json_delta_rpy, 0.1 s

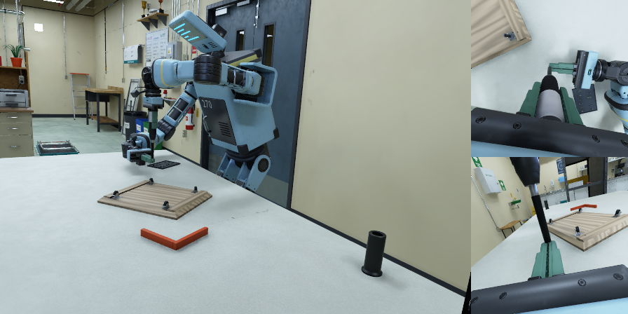R 451 89 78, -16 99 -5, 99 16 0, 2. L 450 97 232, -1 1 -100, -1 -100 -1, 31. Base. Camera 966 1506 419, -55 -81 -20, -83 55 6

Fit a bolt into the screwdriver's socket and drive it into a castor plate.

{"right": {"grip": 0.00}, "left": {"grip": 0.00}}
